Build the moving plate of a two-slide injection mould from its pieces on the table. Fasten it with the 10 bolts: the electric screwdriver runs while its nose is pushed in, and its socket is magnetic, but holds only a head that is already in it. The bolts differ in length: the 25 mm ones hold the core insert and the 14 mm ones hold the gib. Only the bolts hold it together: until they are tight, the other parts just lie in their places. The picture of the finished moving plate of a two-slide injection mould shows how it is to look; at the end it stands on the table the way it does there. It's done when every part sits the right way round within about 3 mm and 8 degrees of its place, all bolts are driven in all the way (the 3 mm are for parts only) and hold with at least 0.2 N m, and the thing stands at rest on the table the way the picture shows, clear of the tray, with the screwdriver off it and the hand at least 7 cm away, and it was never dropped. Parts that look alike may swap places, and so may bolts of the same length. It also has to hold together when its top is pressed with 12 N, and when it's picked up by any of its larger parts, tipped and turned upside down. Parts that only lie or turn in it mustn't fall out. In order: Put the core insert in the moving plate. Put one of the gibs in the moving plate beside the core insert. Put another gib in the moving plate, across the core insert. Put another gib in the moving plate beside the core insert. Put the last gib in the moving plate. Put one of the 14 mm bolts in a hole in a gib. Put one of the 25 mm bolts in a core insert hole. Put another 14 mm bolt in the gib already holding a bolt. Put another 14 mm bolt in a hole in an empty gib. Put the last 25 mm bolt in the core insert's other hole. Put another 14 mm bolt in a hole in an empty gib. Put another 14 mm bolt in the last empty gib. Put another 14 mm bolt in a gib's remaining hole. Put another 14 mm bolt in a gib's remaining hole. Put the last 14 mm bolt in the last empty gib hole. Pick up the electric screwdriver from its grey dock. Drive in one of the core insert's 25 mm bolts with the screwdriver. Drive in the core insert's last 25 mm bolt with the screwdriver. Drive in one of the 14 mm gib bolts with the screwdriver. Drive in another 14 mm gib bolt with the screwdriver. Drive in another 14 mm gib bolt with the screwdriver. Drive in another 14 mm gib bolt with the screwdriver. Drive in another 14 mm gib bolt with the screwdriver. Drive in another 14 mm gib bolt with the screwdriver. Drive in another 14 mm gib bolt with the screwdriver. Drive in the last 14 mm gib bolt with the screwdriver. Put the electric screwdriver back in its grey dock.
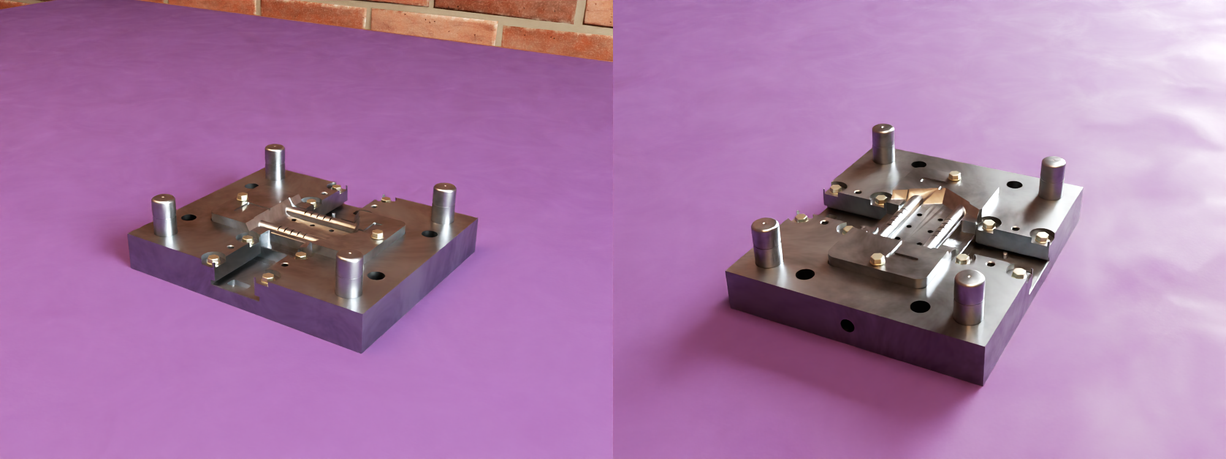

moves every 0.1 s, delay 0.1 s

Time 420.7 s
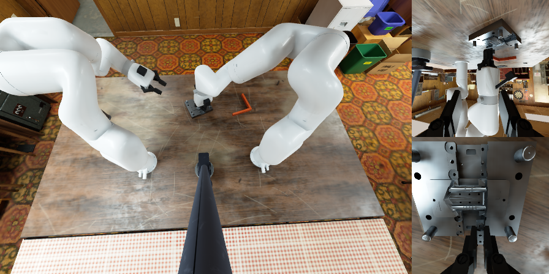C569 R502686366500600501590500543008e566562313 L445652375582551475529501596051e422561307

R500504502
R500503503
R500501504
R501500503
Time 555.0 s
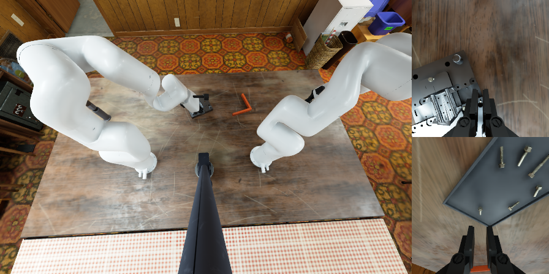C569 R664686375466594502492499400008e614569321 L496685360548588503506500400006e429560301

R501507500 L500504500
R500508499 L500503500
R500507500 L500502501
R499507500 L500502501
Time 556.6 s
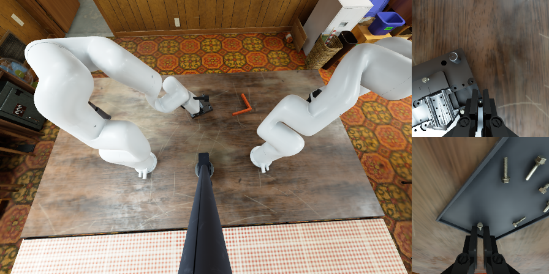C569 R665692375466594503490499400008e616572323 L496687360548588503506500400006e429560304

hold
L500500500
hold
L500501499
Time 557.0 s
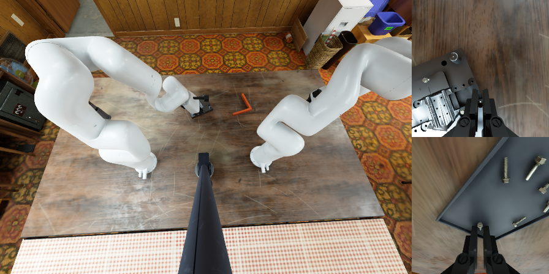C569 R665692375466594503490499400008e616572323 L496687360548588503506500400006e429560304

hold
hold
hold
Re506499492
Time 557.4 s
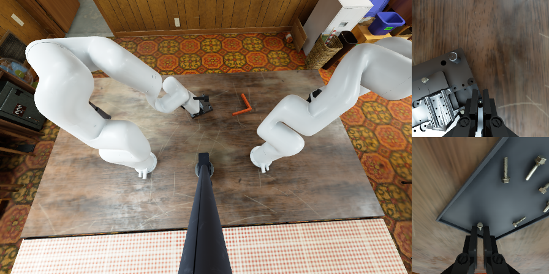C569 R665692375466594503490499400008e616572323 L496687360548588503506500400006e429560304

R500501500500500500495
hold
L500501500
hold
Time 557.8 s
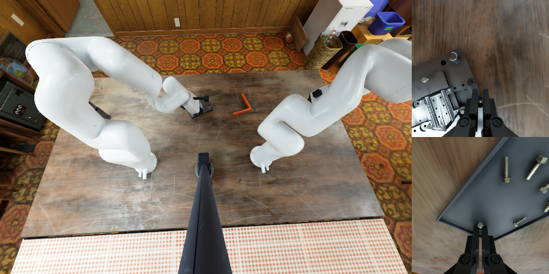C569 R665692375466594503490499400002e618571321 L496687360548588503506500400006e429560304

L500501500
L500501500
hold
hold
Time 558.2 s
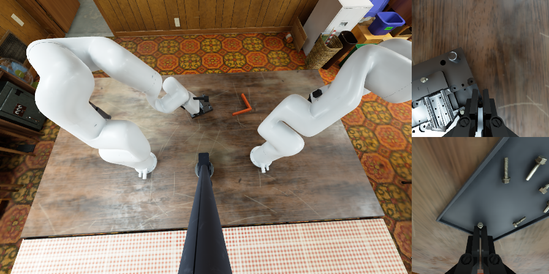C569 R665692375466594503490499400002e618571321 L496688360548588503506500400006e429561305

hold
hold
hold
hold
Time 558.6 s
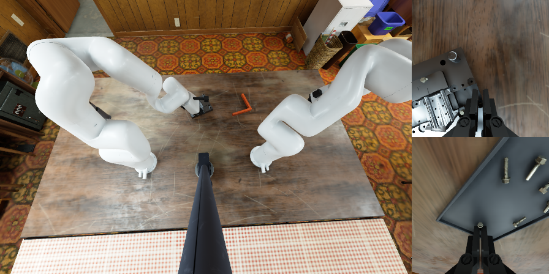C569 R665692375466594503490499400002e618571321 L496688360548588503506500400006e429561305

hold
hold
hold
hold
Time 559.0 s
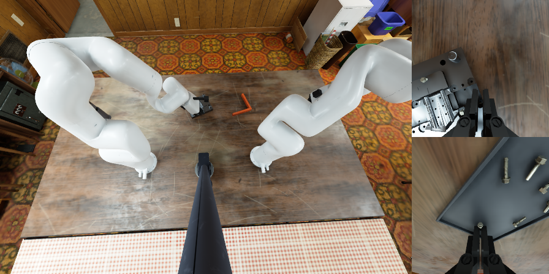C569 R665692375466594503490499400002e618571321 L496688360548588503506500400006e429561305

hold
hold
R500500500 L500501500500500500514
R500497500 L500501500500500500506
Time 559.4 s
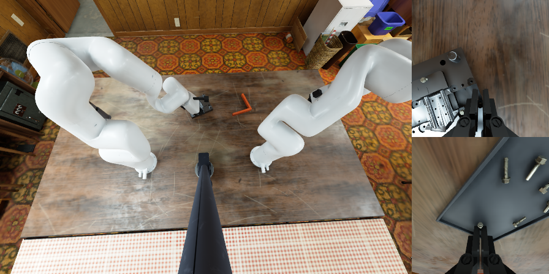C569 R665692375466594503490499400002e618571321 L496688360548588503506500400006e429561305

R500493500
R499486501500501500500
R496483501499502500500
R490481502497506501500
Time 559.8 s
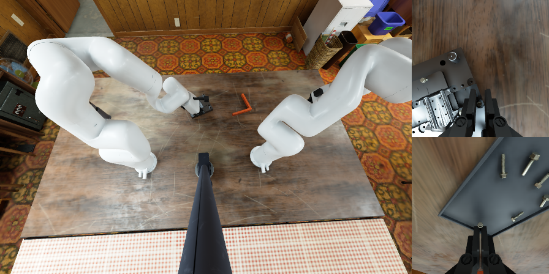C569 R664688375466594503489499401002e615569319 L496688360548588503506500400012e429561305

R483481502495510502500
R474483501493515504500
R468488501492520505500 L500500500
R460493502489524506500 L500498500
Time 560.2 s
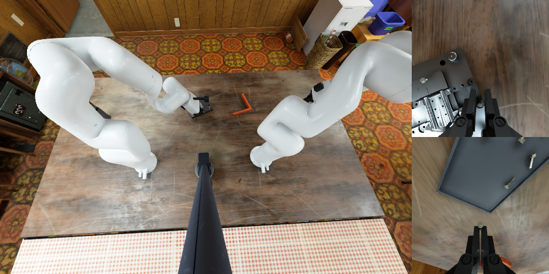C569 R655681376463593502472490405002e609565316 L496688360548588503506500400012e429561305

R456495504487527506500 L500495500
R452495504486528506500 L502492501
R454495502486528506500 L503490503
R452494503485528506500 L505488505500500499500
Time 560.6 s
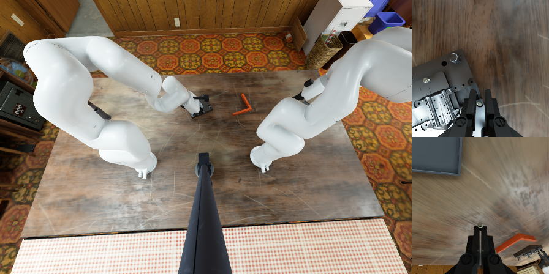C569 R637678377456590501439470427002e602562312 L497686360548588503506500400012e429560302

R452494503484527506500 L507487506500500498503
R453493503484527506500 L509485507500500498500
R453494502483527506500 L512483508500500498500
R453495503483526506500 L516482511500500497500
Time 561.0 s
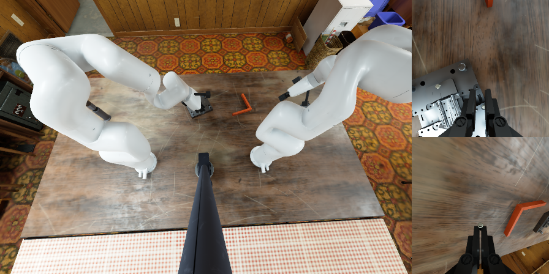C569 R616676378448585500420451466002e596559308 L500679363550586503507500400015e429559299

R453494503483525506500 L519481514501500496500
R454494502482526506500 L521480515500500496500
R453493503481526506500 L522480514500500496500
R453494502480525506500 L524479517500500496500
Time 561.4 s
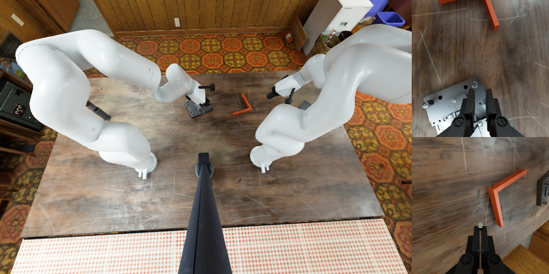C569 R596673379441581499420441513002e591558305 L508671368555584503507500400015e429559301

R453494503480524505500 L524481516500500496500
R453495503479524505500 L523481516500500496500
R451495503479524505500 L522482514500500496500
R452495503479524505500 L519485514501500496500
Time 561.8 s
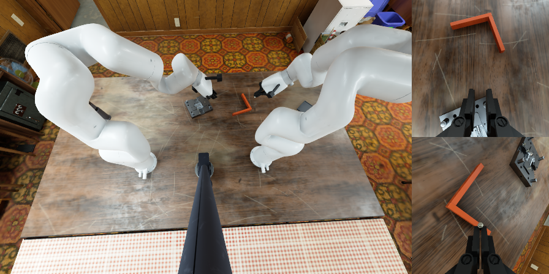C569 R576671381434575497437447557002e588558303 L519663375559580503506500400015e429561305

R454494504479523505500 L517488512501500497500
R453494503477523505500 L516490511500500497500
R455494504478522505500 L514492509500500497500
R456496504479520505500 L509498507
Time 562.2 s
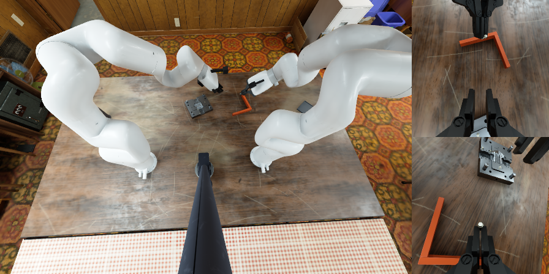C569 R555669382428570497466469588002e585557303 L526658380563578504506500400015e430563310

R460499503480518504500 L505500504
R463501502483515503500 L502503503500500499500
R469503501487511503500 L501503502
R477505500492507502500 L501503501
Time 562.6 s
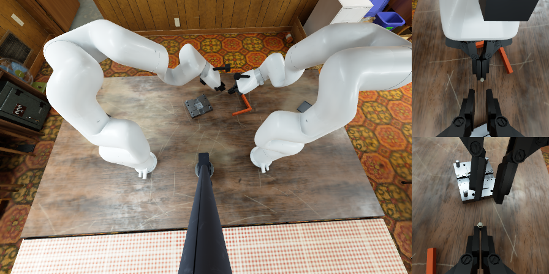C569 R539668383424565496489494599002e584558307 L528658382564577504506500400015e431564312

R482505500496504501500 L500504500
R489505500498502500500
R495504500 L499502500
R497502500 L500501500
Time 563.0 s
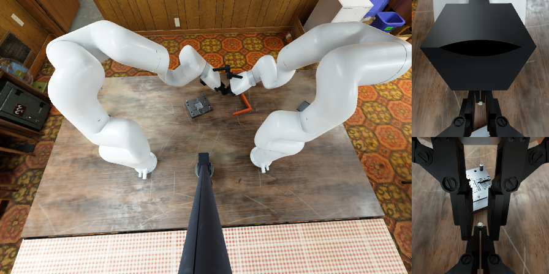C569 R532671383423564496495500600002e583559309 L528660382564576504506500400015e431564313

L499502500
hold
R500501499
hold
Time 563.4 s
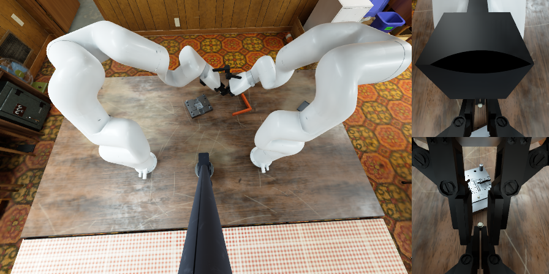C569 R532671383423564496495500600002e583559309 L528660382564577504506500400015e431564313

R500500500
hold
hold
R500500500
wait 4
L500500500500500500496
L500502500
L500505500
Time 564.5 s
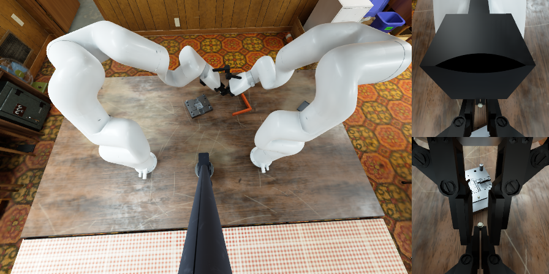C569 R532671383423564496495500600002e583559309 L528660382564577504506500400012e431564313

L500508500
L499509500
L499508500
L499507500
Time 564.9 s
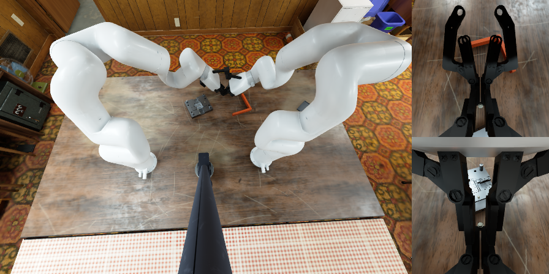C569 R532671383423564496495500600002e583559309 L527663382564577504506500400011e431565315

L500504500
L499503500
hold
L500501500
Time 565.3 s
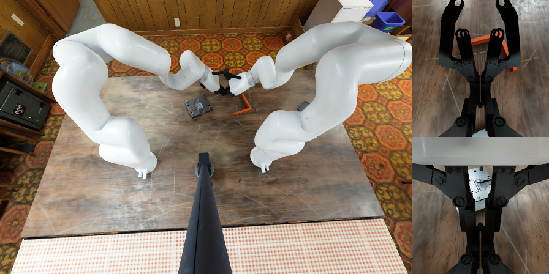C569 R532671383423564496495500600002e583559309 L527665382564576504506500400011e431566316

L500501500
hold
L500502500
hold
hold
L500501500500500500489
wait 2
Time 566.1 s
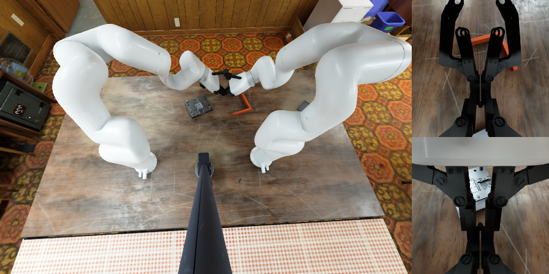C569 R532671383423564496495500600002e583559309 L527665382564576504506500400011e431566316

hold
hold
hold
hold
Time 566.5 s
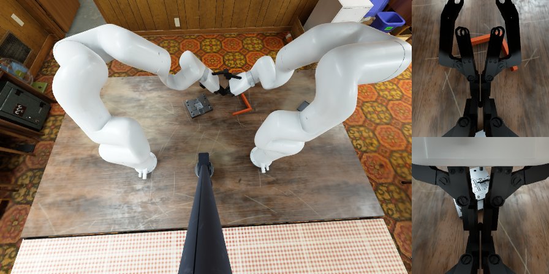C569 R532671383423564496495500600002e583559309 L527665382564576504506500400006e431566316

hold
hold
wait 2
Le495502505
hold
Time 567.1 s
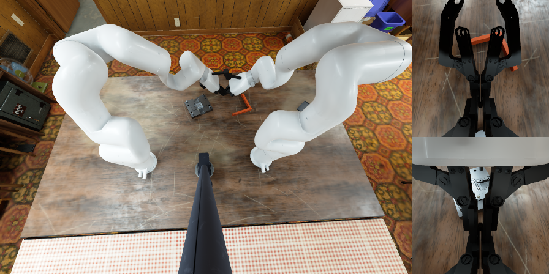C569 R532671383423564496495500600002e583559309 L527665382564577504506500400006e430566317

hold
hold
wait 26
R500499500500501500503
hold
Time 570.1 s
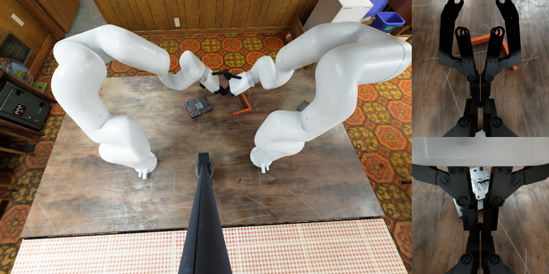C569 R532671383423564497496500600002e583559309 L527665382564576504506500400006e429566317

R500500500500500501500
R500499499 L499500500
R501499499 L498498500
R504498500 L497496500
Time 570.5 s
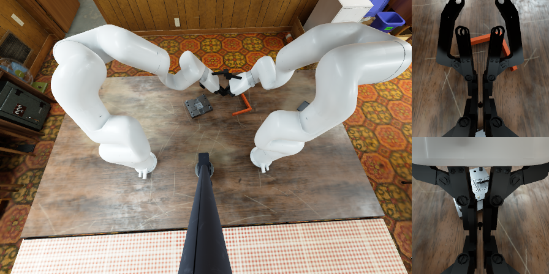C569 R532671383423564496495500600008e583559309 L527665382564576504506500400006e429566317

R508497500 L497495499
R514491501 L495495499
R518487500 L492496500
R524485500500500498500 L487500502500500501500
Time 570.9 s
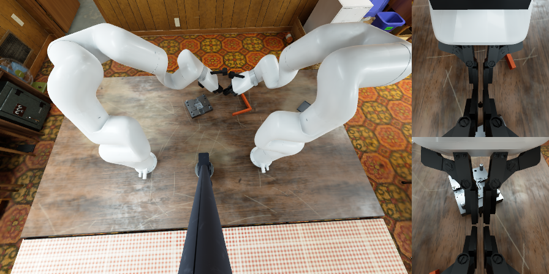C569 R537667383423564497496500600008e584558305 L524663382564576504506500400006e428564314

R528485498498500497510 L481504502500500503500
R535487498497501495500 L471509503499500504500
R541492497496502493500 L465513504499500505500
R547498496495503490500 L456517506499500506500
